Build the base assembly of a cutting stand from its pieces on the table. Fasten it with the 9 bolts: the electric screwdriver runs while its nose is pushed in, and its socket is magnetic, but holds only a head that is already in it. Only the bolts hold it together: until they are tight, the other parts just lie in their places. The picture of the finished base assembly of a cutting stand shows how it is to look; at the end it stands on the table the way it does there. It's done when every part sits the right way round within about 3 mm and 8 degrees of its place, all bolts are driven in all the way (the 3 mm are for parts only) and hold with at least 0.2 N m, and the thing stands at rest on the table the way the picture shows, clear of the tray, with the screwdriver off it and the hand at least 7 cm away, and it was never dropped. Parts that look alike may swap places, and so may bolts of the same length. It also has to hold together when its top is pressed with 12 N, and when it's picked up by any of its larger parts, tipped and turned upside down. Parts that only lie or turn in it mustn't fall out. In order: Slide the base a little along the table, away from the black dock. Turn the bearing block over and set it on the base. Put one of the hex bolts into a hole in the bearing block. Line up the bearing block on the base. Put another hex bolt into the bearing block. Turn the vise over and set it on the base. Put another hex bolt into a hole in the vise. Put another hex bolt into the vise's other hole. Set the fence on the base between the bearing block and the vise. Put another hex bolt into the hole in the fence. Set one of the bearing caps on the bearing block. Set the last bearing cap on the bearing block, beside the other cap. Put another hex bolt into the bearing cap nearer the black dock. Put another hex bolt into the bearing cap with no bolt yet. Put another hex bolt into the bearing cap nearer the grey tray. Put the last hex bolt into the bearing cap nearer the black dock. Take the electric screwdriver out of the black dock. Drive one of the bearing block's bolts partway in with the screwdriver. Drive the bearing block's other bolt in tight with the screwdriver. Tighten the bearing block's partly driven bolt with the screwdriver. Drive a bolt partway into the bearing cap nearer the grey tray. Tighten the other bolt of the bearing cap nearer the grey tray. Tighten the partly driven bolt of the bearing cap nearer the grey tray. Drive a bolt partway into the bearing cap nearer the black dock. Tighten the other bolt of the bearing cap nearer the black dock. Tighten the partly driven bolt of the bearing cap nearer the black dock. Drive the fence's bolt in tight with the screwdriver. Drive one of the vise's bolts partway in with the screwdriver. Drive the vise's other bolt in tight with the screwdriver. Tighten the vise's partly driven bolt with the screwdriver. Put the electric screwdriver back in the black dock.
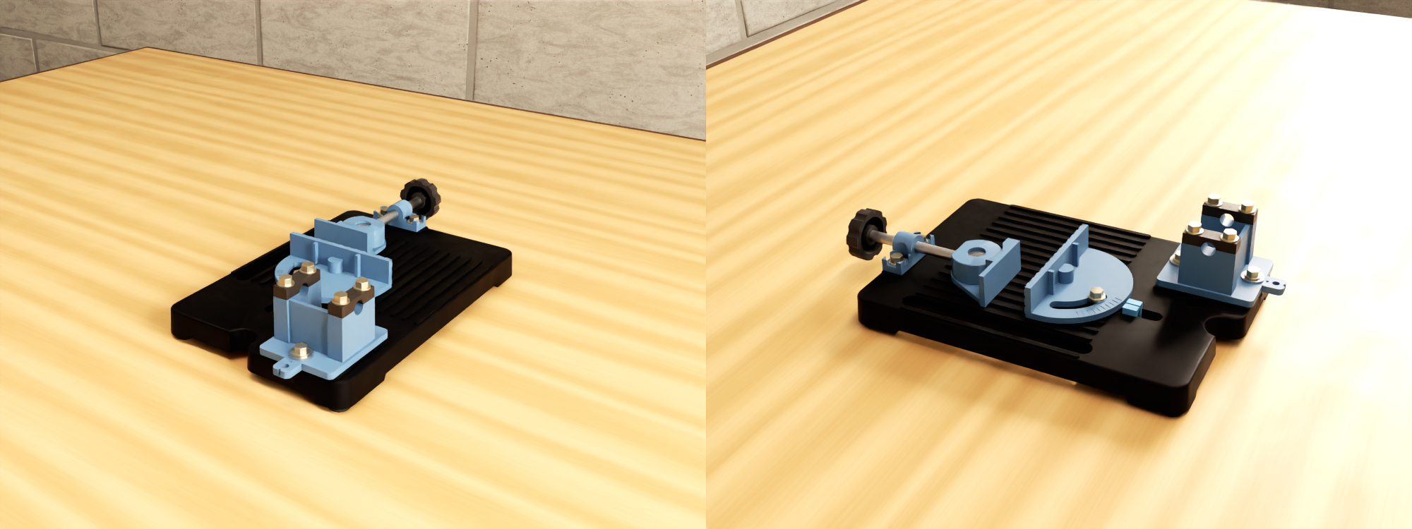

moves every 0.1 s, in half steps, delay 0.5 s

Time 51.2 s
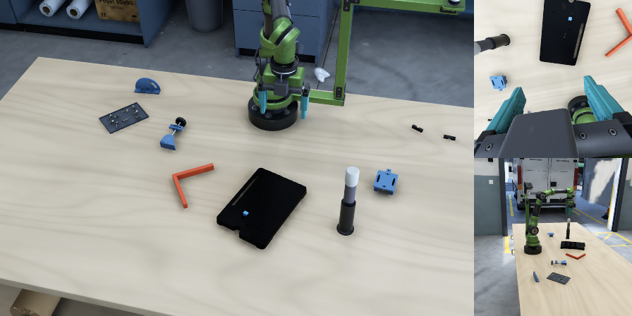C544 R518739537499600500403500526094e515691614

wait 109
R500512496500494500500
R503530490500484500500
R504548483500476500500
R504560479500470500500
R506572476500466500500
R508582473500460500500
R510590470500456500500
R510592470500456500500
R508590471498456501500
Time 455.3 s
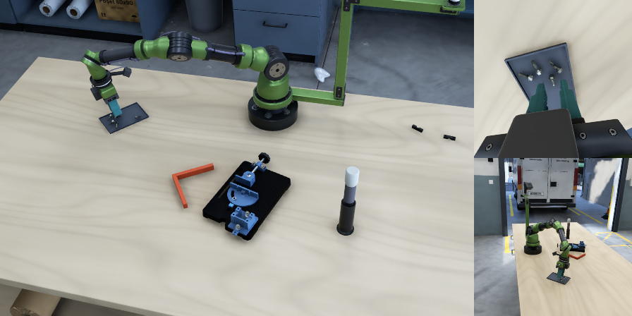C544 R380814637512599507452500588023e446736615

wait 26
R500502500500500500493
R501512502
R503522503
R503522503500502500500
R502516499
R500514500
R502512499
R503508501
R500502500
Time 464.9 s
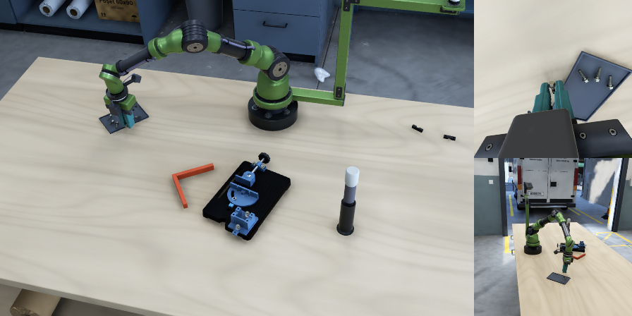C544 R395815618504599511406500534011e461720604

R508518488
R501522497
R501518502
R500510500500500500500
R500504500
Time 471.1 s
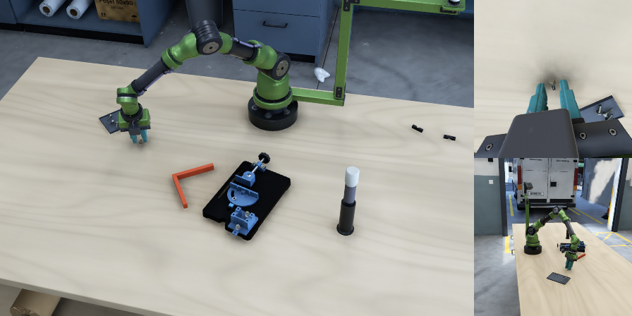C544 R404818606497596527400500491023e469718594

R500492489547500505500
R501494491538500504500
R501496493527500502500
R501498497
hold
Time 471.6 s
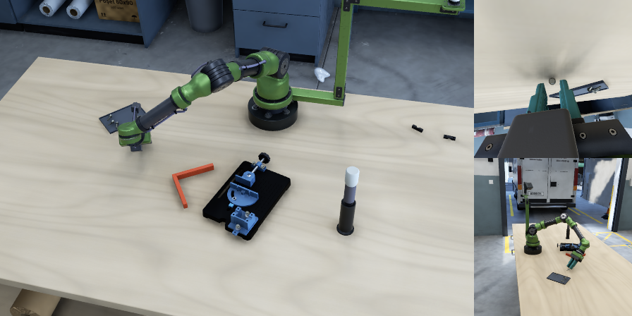C544 R404816602492566575401500490023e475742571

hold
hold
hold
hold
hold
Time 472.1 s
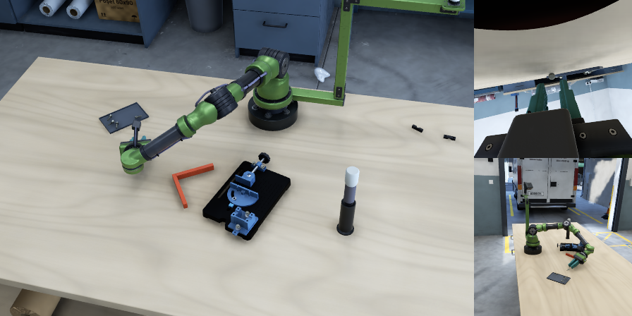C544 R404814600491545589401500490023e476753567

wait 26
R501500502502500499493
R499506509
R497512519
R497512519
R499508513
R500508511
R499508509
R498504505
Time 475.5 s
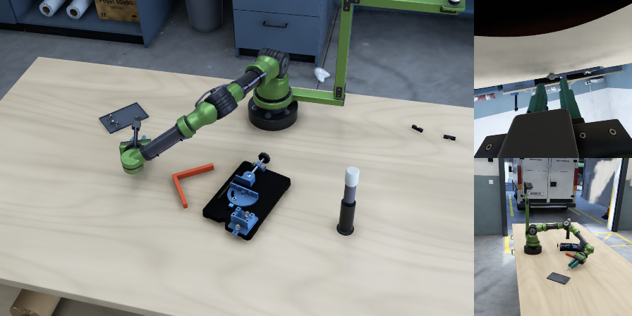C544 R404815602491544589401500490022e476753568

R499502503
hold
R500500500500500500484
hold
hold
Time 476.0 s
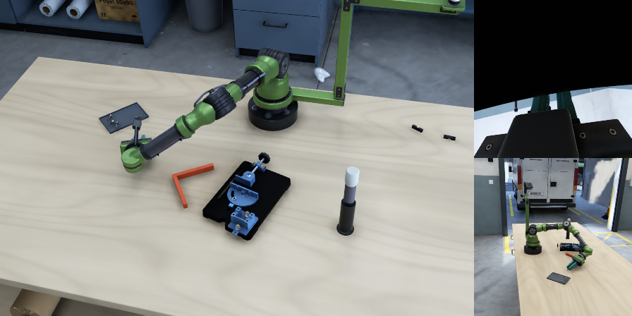C544 R404817605491544589401500490016e475753568

hold
hold
hold
hold
hold
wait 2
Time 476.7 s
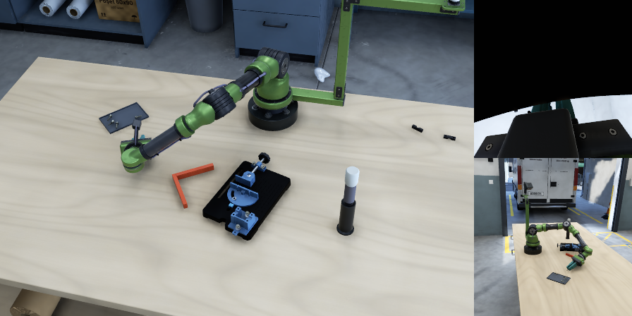C544 R404818605491544589401500490011e475753568

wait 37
R502488499
R502474499
R505460496497500497500
R511450491493500494500
R525450477487496488500
R541456462479494480500
R558470446472492474500e539428512
R569484436467490472500
R575496429465486471500
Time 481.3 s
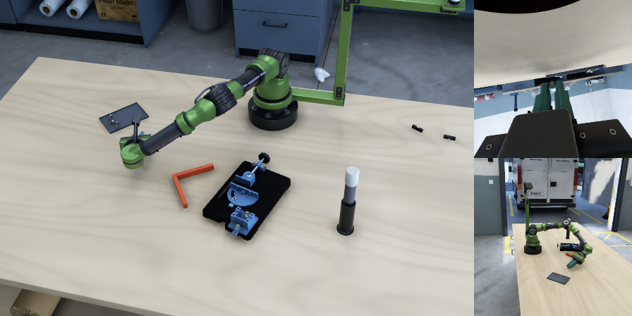C544 R405811605492546588401502490011e477746568

R577504428465486471500
R577508428465484473500
R577506428464484476500
R579506427462482476500
R580506427462480476500e529458529
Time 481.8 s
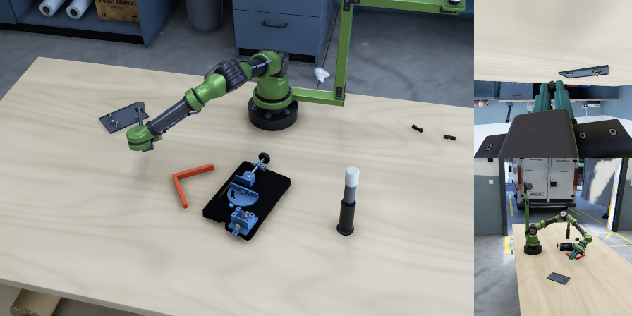C544 R419803591497568574404518479011e487727573

R579504427461480479500
R576504426462480481500
R576502426463480483500
R578502426461480483500
R578502426460478486500
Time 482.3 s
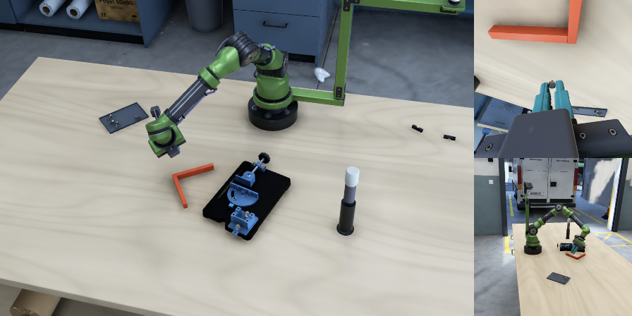C544 R441804571505588547416529455011e495713581

R577500428461478488500
R568500434463480489500
R559500442467484492500
R547502455474488495500
R535508469481490497500
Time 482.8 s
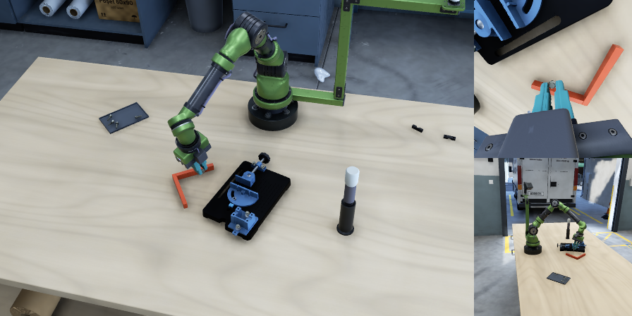C544 R460805553514597518430522432011e499706587

R519514482488494498500e504504494
R506520493
R502516499
hold
hold
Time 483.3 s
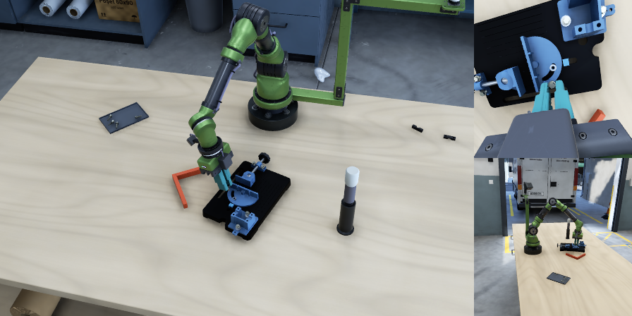C544 R478806536522597490445503417011e501702592

hold
hold
hold
hold
hold
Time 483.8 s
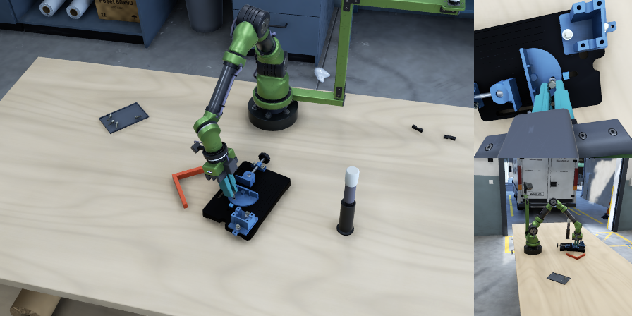C544 R480809533523596485447499415011e501703591

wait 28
R500502500497500499500
R499504498
R499504498497500499500
R500504500
R501504502500500500500
R500504500504498499500
R500502500501500497500
R500500500495502498500
R500500500494502502500
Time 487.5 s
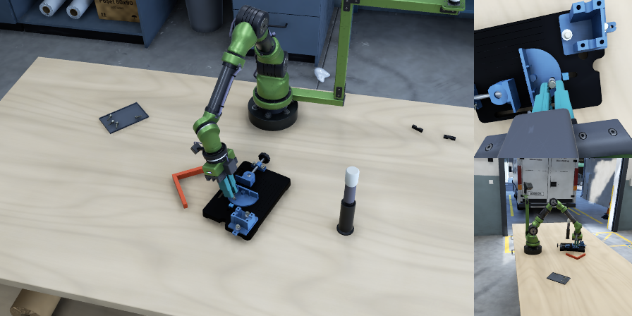C544 R480810533523596483447498415011e500704591

R499500498498502505500
R499498498502500506500
R499498503505498502500
R499500503504498499500
R500500500502498495500
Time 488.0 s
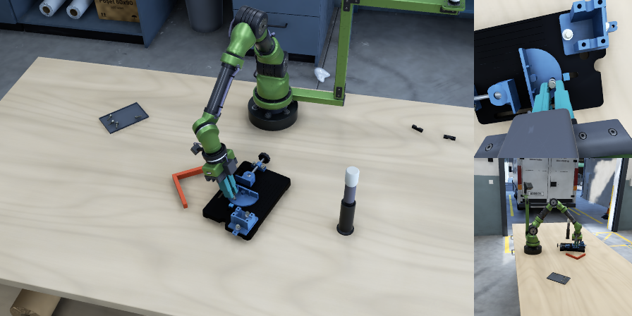C544 R480811533524595482446498416011e499704591

R502502499
R500504500498502501500
hold
R500502500
R500504500
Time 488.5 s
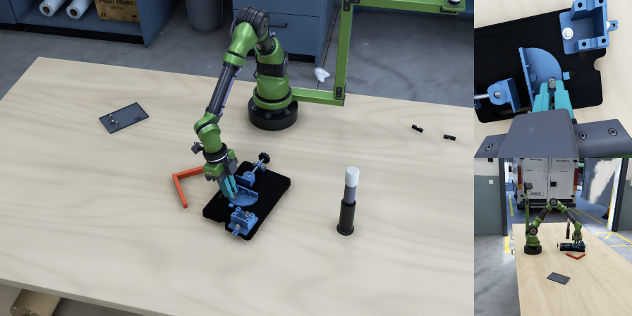C544 R480810533523596485447499415011e500704591

R500506500
R500506500
R500506500
R500504500
hold
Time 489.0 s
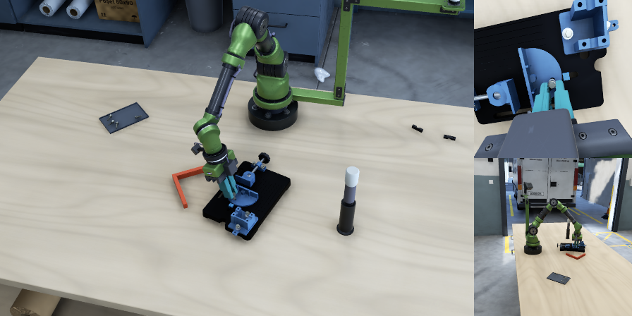C544 R480811533523596484447499415011e500704590

hold
hold
hold
hold
hold
hold
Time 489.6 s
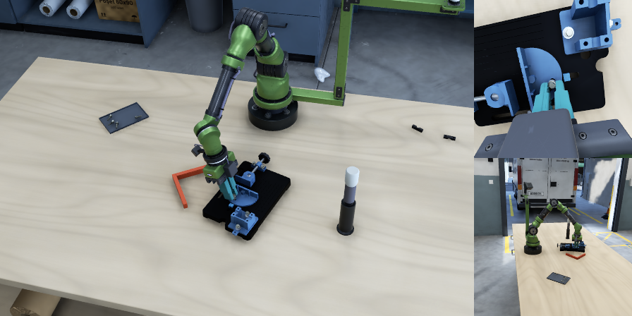C544 R480812533523596484447499415011e499704590

hold
R500500500500500500514
R500500500500500500504
hold
hold
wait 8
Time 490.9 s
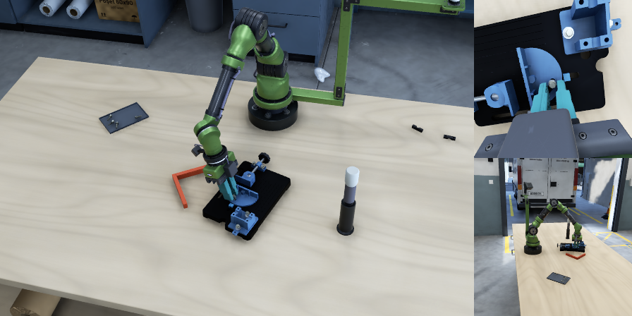C544 R480812533523596484447499415015e499704590

hold
hold
hold
hold
hold
hold
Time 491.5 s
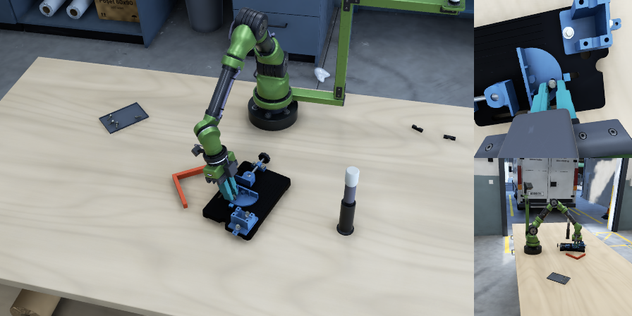C544 R480812533523596484447499415015e499704590

hold
hold
hold
hold
hold
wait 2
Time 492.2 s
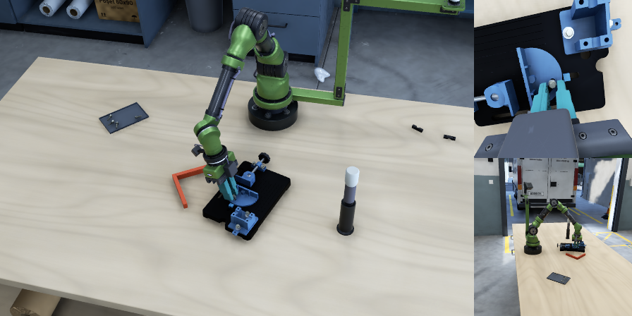C544 R480812533523596484447499415015e499704590

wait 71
R500496500
R498486501
R496474501500500500531
R495460504
R502454510504504499500
R526458516510512494500
R554464517516518491500
R577472514522524489500
R593478510526526490500
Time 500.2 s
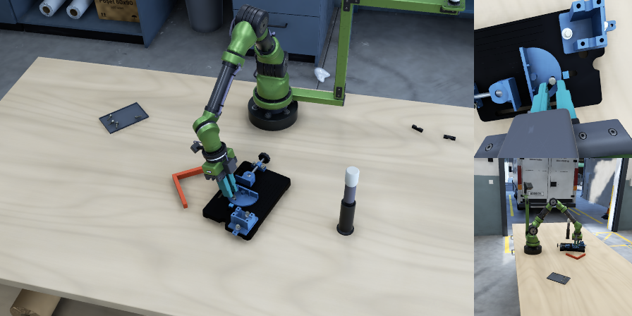C544 R479807534523596484447499415023e500702593

R601486505526526490500
R604494501524526490500
R606500500525526492500
R605500499525526492500
R603498499525526492500e536510483
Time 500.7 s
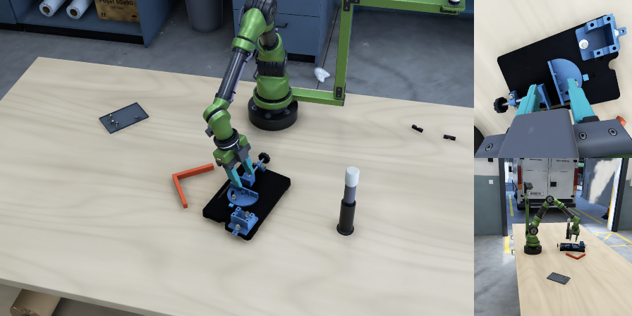C544 R495798538528596495433516428046e508698598

R603498499526524494500
R605500503526524494500
R604500508526526496500
R603498515529526497500
R601498522529524497500
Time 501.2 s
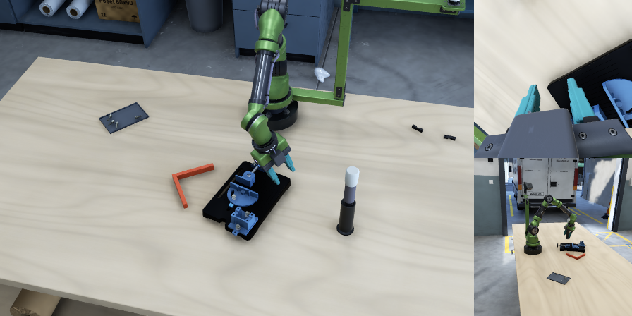C544 R524797537536593509419536453046e517699595

R600498529529524497500
R600498535529524497500
R597498543530524499500
R591498550530522501500
R587496555529522501500e537504511
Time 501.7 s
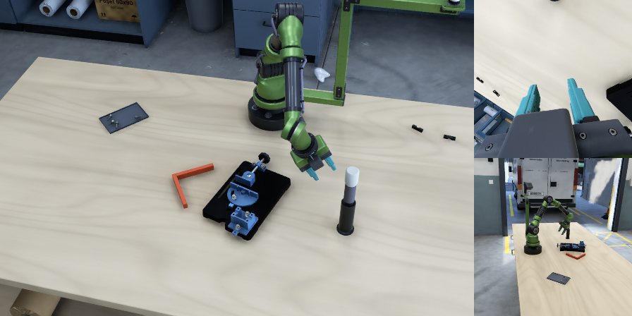C544 R550796540542588522413546481046e525702592

R586496563529522501500
R581498567529520503500
R576496571529518503500
R573496574529518503500
R573496574527518504500
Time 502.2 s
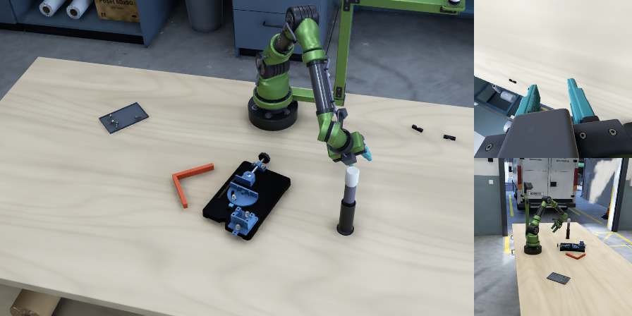C544 R577796551549580536413547514046e533704591

R572498572527516504500e511502506
R572496572528516506500e506504498
R572496572530516505500e507506495
R570500573530514505500e511510491
R566510568528514506500e516518485
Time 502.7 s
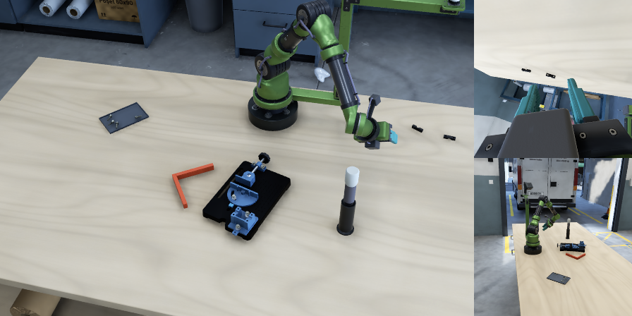C544 R599795571554570547417536542046e541704596

R558520559526512507500
R541536542522510506500e520532468
R528546527517508504500
R516552513512506502500
R507552508510504503500
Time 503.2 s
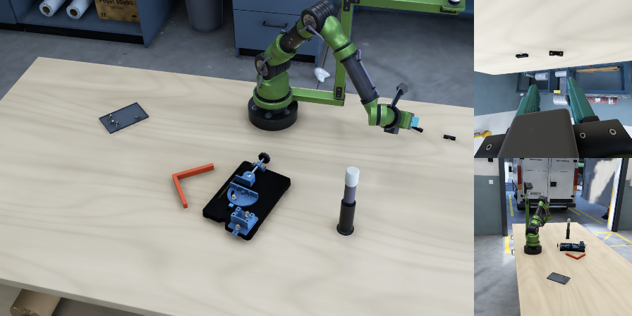C544 R620795593558558557423515562046e546707595

R501542502
R500528500503502501500
hold
hold
R499500498
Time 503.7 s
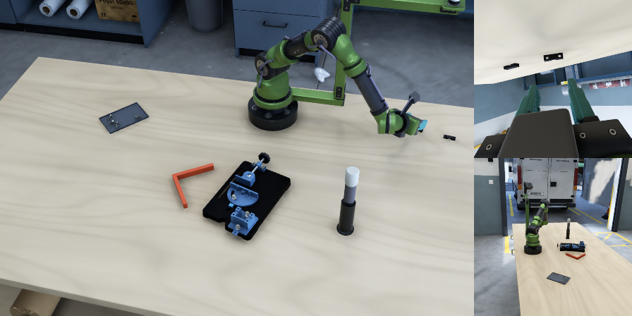C544 R628808600560551562427501569046e552716587

hold
hold
hold
hold
hold
hold
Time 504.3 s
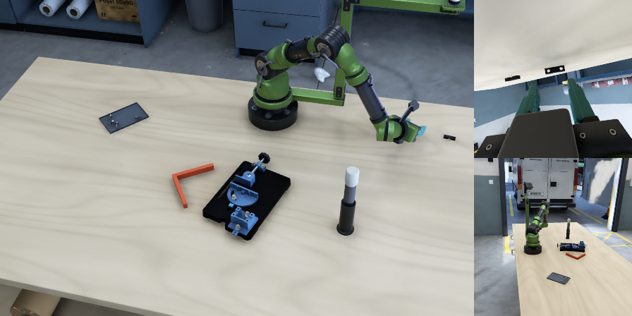C544 R628811600560550562428500569046e553719585

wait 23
R502504506
R505510517
R510516524
R514520524
R515520520
R515516516e505516491
R511512511
R507510508e497512488
R507506506
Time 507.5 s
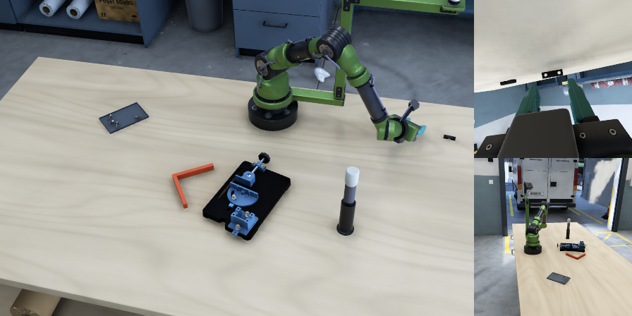C544 R630814604560550562428500569046e556721585

R503502501
hold
R500500500500502500460
R500500500500502500460
R500500500500500500460
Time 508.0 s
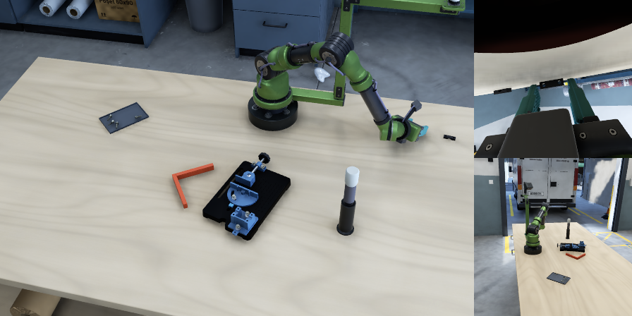C544 R633818607560550562428500569046e556724583

hold
R500500500500500500462
hold
hold
hold
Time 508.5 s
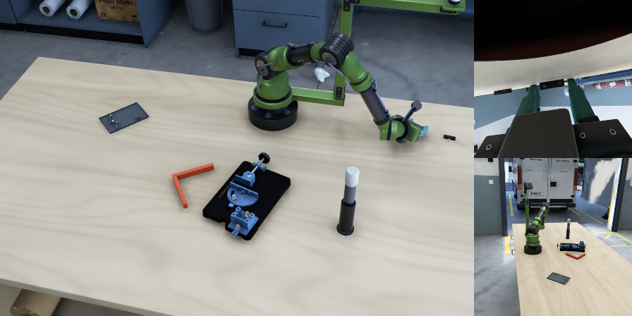C544 R633818607561550562429500570038e556724583

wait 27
R500496500
R498482501
R492470497501500502500
R478466489501502508500
R462470481503502514500
R441482472505504522500
R425494463503506529500
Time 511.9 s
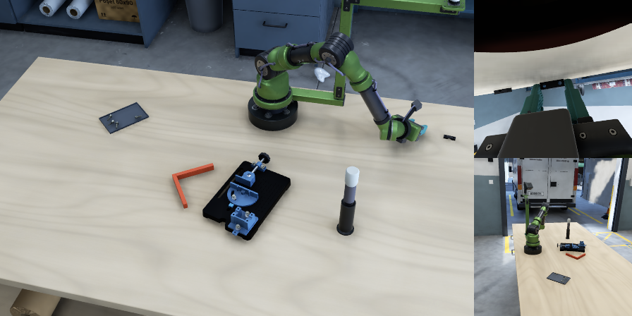C544 R633817607561550562429500570036e556724583

R416498458502508532500
R411500456503510533500
R409498455503512535500
R406498454503512535500
R406498454503512533500
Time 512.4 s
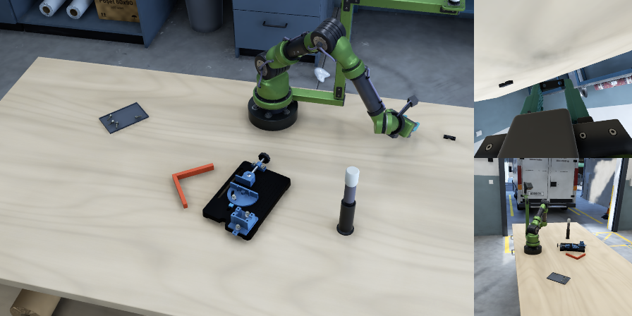C544 R620810601554558561432487573036e549713588

R406498454501512534500
R406498454501512534500
R407496451499512535500
R409496450498514533500
R410498448498514533500
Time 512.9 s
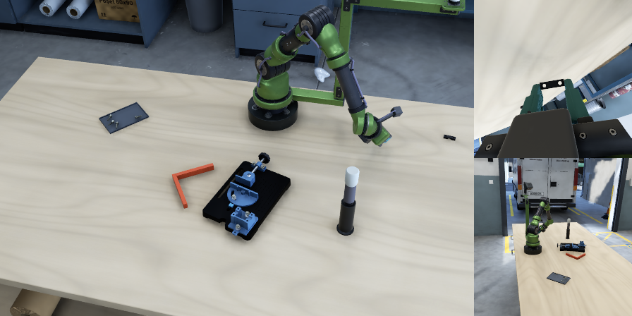C544 R594809589540572557449466579036e542706593

R409498446496514534500
R409496446496514532500
R413496445495514530500
R414496442495514530500
R414494442493516531500
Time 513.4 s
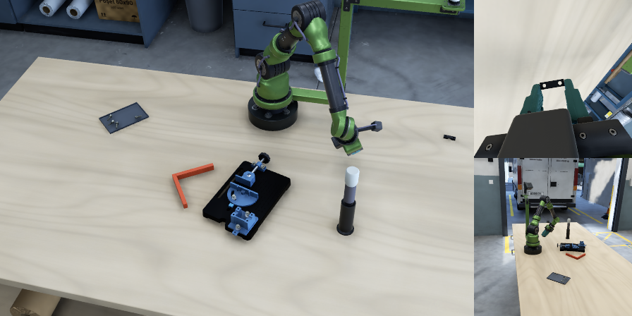C544 R569808575523582552472454584036e537703594

R416494441493516531500
R419496438492516529500
R417496434492514529500
R420494435492514529500
R422494434490516528500
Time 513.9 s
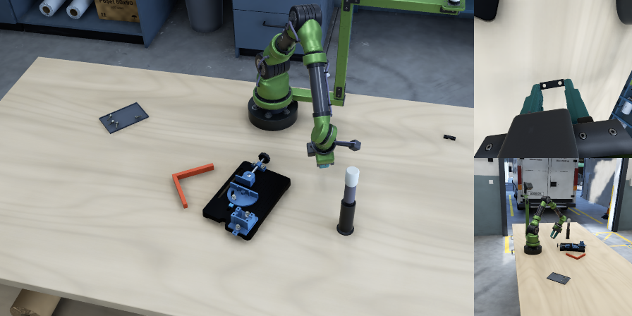C544 R547807561507588547496453588036e536704592

R422496434487516527500
R420496435487514527500
R420494435487514527500
R422492434487516527500
R423494436486516525500
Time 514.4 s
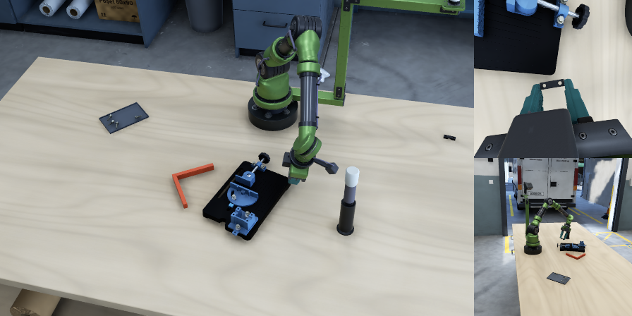C544 R524805544488591541522462590036e535709586

R426494439486514525500
R433494445487512522500
R444496451488510518500
R456496461491506515500
R470498473493504509500
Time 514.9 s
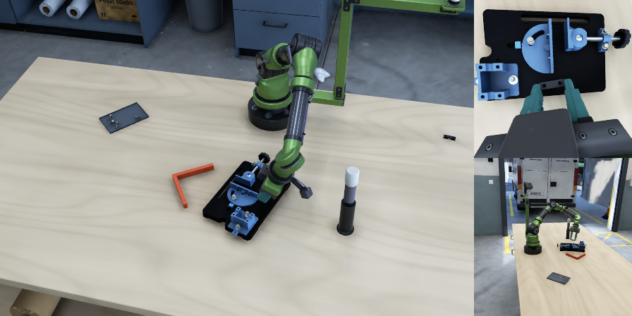C544 R500803524470589533545483588036e534720574

R484500487
hold
hold
hold
hold
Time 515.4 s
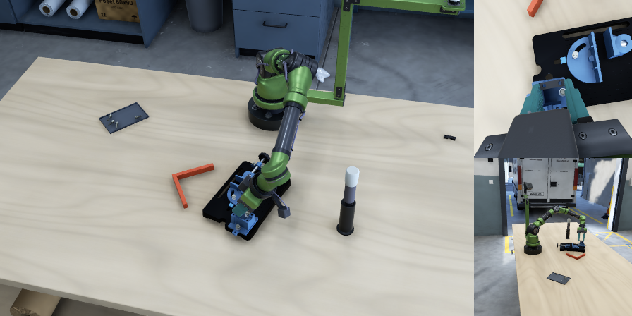C544 R486802513458586528554499584036e531728567

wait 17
R500502500501500502500
R500506500
R499510498499502503500
R499510498
R500508500
R500508500
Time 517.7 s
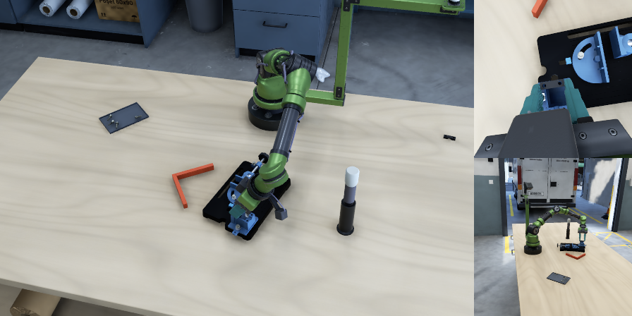C544 R485802512458587527554499584036e530728567

R502508499
R500506500
R500506500
R500506500
R500500500
